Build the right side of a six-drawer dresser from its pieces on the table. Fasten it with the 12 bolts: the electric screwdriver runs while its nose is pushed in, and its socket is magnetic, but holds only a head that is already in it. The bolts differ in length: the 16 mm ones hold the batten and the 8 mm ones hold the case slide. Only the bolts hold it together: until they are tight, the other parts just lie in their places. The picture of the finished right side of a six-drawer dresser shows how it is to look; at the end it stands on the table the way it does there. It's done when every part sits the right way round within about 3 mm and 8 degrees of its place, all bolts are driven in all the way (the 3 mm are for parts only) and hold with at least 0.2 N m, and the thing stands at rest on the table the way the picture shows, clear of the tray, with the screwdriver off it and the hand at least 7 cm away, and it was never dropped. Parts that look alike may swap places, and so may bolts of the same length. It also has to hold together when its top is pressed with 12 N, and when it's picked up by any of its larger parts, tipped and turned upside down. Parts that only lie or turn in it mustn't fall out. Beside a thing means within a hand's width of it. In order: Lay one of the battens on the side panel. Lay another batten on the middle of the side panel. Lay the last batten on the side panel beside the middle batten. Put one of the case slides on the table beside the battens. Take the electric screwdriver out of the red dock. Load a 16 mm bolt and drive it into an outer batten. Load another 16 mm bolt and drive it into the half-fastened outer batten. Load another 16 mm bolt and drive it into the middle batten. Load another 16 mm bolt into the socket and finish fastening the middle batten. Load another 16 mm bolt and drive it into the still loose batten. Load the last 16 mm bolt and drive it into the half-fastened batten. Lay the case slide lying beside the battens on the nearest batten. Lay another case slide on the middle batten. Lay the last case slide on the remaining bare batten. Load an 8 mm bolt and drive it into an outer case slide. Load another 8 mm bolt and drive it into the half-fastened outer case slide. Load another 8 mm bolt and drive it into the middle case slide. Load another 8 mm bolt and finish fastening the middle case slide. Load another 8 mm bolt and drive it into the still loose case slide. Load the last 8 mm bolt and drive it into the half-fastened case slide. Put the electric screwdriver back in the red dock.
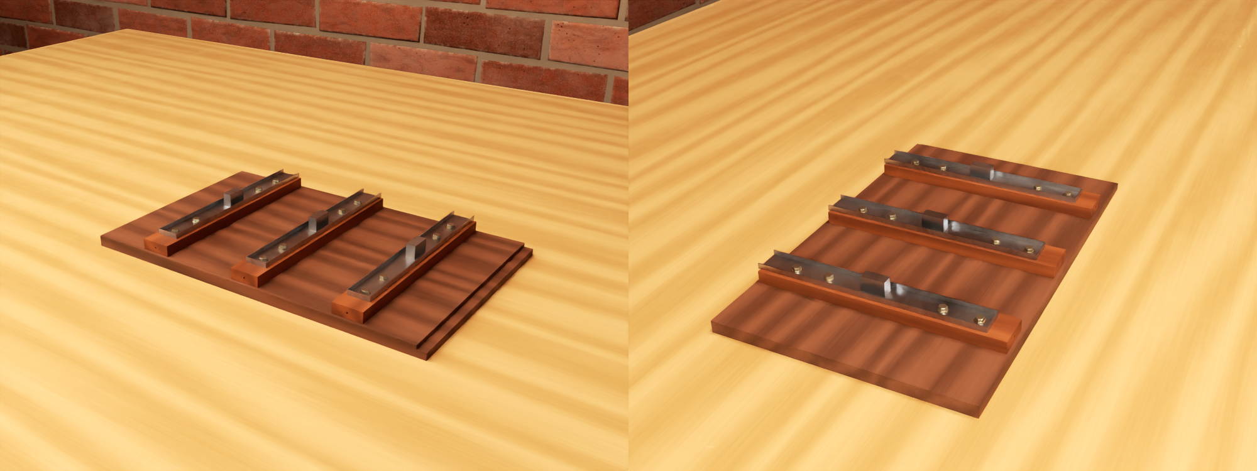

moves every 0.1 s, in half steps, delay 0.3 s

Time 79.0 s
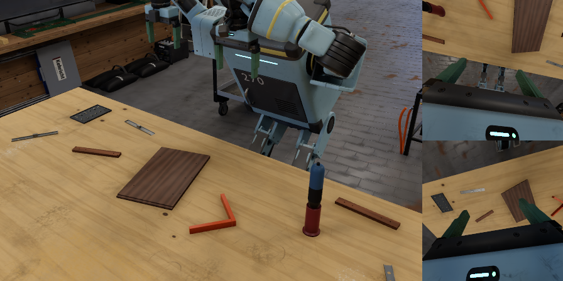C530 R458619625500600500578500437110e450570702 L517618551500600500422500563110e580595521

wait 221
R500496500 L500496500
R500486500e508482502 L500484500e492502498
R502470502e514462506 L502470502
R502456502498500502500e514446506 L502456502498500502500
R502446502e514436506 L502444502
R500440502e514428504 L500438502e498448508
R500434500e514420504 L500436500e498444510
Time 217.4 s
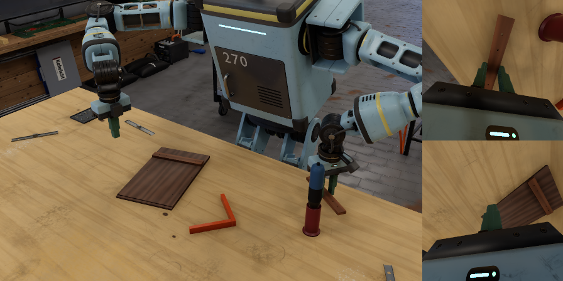C530 R421673563500600500577500564000e406598636 L576701519500600500402501478024e637610495

L414494525500546500500
L414492523500546500500e385516464
L412492523502546500500
L412492523500548500500
L412494521500548502500e388500488
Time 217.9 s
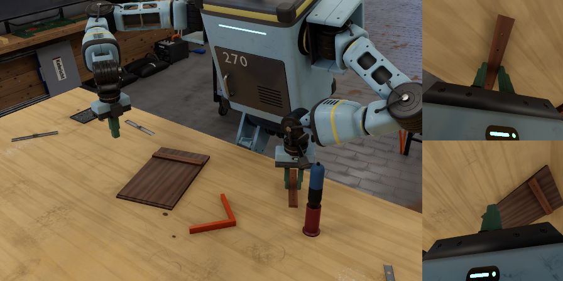C530 R421673563500600500577500564000e406598636 L553700526501600500403501522024e606617482

L414496521500546502500
L414496525500546500500
L412494527500546500500
L412494525500546500500e404488519
L412494523500546500500
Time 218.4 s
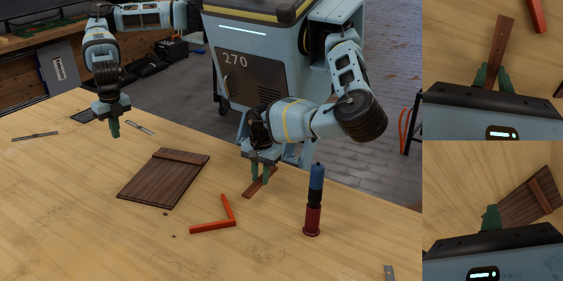C530 R421673563500600500577500564000e406598636 L530699533500600500422501563024e576618480

L412492523500546502500
L414494523502546502500
L412496521500546500500e422488533
L410498523500548500500
L412496525500548502500
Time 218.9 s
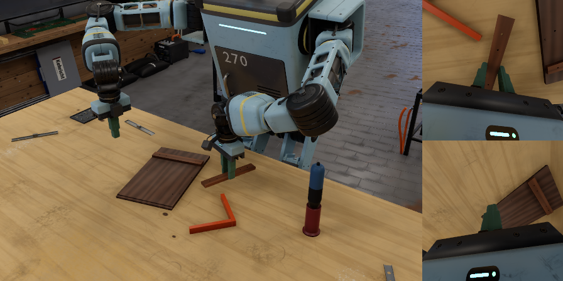C530 R421674563500600500577500564000e406598636 L505697540500600500456500590024e552615487

L412496523500546502500
L414498521500546500500
L414502517500546500500e441498551
L416504513500544502500
L428508509500538502500
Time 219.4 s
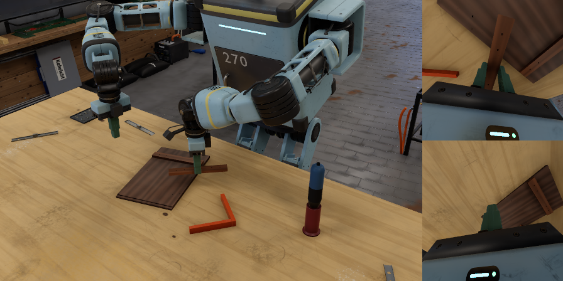C530 R421673563500600500577500564000e406598636 L481696547500600500499500600024e533614500

L446514507500528502500
L468516504500518502500
L486512502
L496508500498504500500
hold
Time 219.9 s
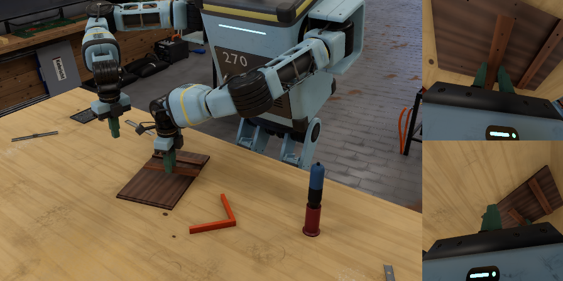C530 R421673563500600500577500564000e406598636 L462698550500600500533499594024e523617511

L502502500500500500500
hold
L500500500
hold
hold
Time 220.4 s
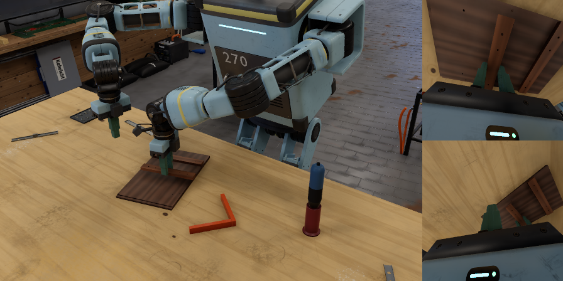C530 R421673563500600500577500564000e406598636 L461700550500600500536500593024e522617512

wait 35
L498500502
L498502506
L496506512
L492510516
L490510518
L490512518498502502500
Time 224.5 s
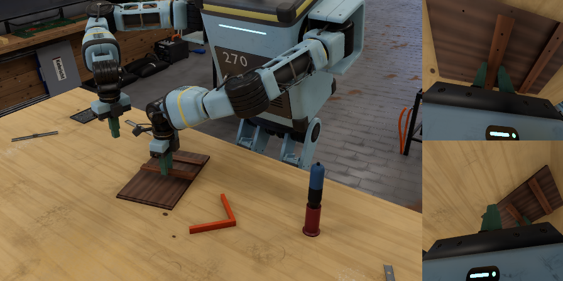C530 R421673563500600500577500564000e406598636 L461700551500600500535500594024e522618513

L492512516
L494512514
L496508508
L498506504
L498504500
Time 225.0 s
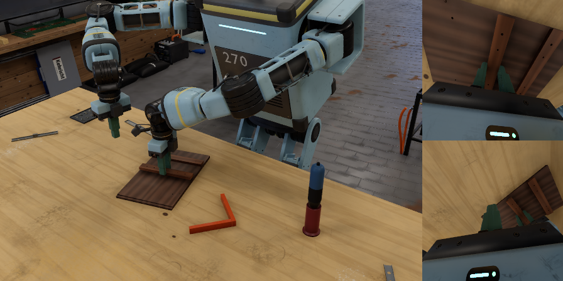C530 R421673563500600500577500564000e406598636 L459703556499600499536501593024e519621518

L500504500
hold
hold
hold
hold
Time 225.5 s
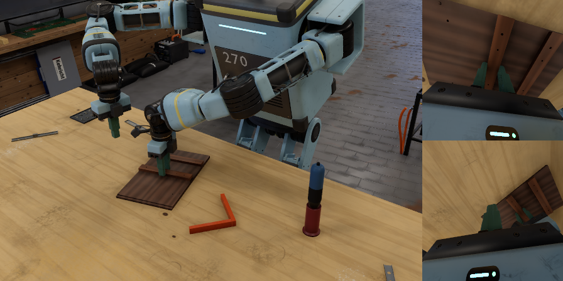C530 R421673563500600500577500564000e406598636 L458705557499600499536501593024e519621519

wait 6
L500502498
L498502498
L498502498
L496500500
hold
L498502504
hold
L500502504
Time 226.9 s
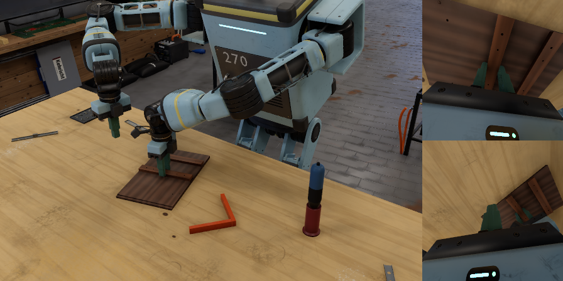C530 R421673563500600500577500564000e406598636 L458705557500600499536501593024e519622519

L502500504
L502502502
L502502498
L500502496
hold
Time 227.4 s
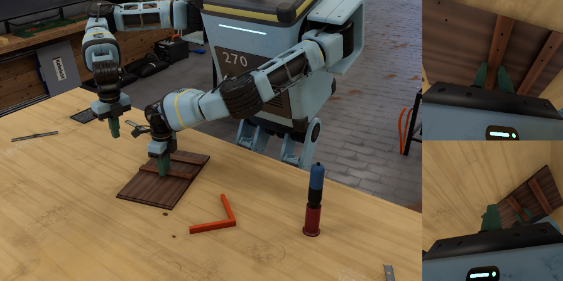C530 R421673563500600500577500564000e406598636 L458705557499600499536501593024e519621519

L498500496
L496500498
L498500500
hold
L500502502
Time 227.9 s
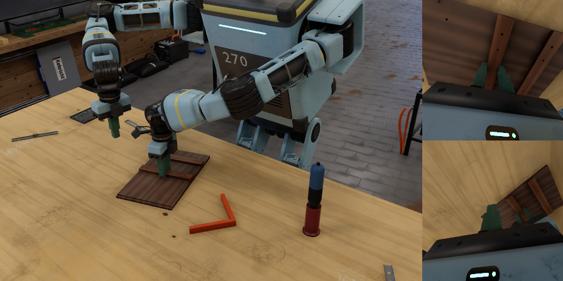C530 R421673563500600500577500564000e406598636 L458705556499600499536501593024e519622519

hold
hold
hold
Le540598509
hold
hold
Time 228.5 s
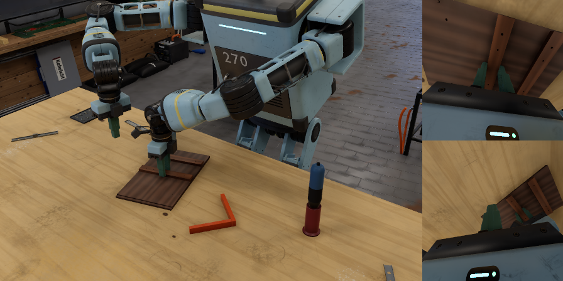C530 R421673563500600500577500564000e406598636 L458705557500600499536501593024e519622519

hold
hold
hold
hold
hold
hold
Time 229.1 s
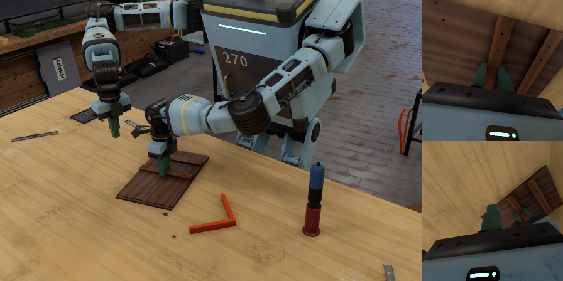C530 R421673563500600500577500564000e406598636 L458705557499600499537501593024e524634520

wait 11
L498502496
L498502494
L498502496
L498500498
L498500500
L500502502
hold
L502502502
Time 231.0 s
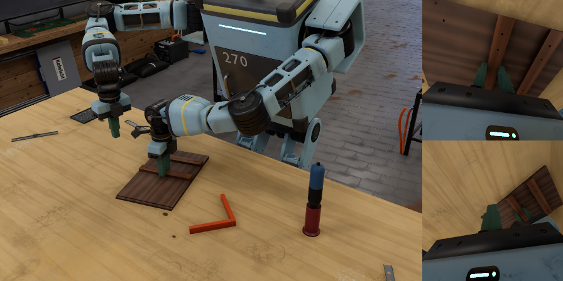C530 R421673563500600500577500564000e406598636 L458705557499600499537501593024e524634520

L504502500
hold
L502502498
L500502498
hold
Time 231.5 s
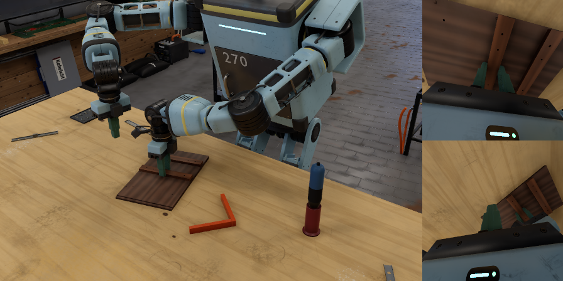C530 R421673563500600500577500564000e406598636 L458705557499600499537501593024e524634520

L498502498
hold
L498502500
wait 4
Le527574534
hold
L504504498
hold
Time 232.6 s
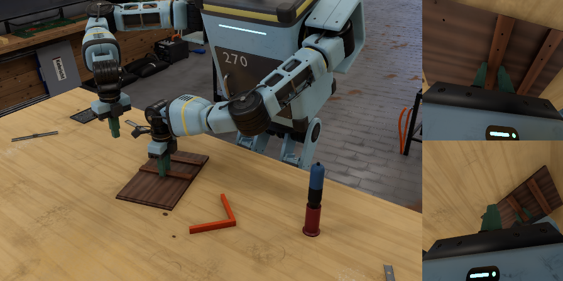C530 R421673563500600500577500564000e406598636 L458705557499600499537501593024e526640522

hold
hold
hold
hold
hold
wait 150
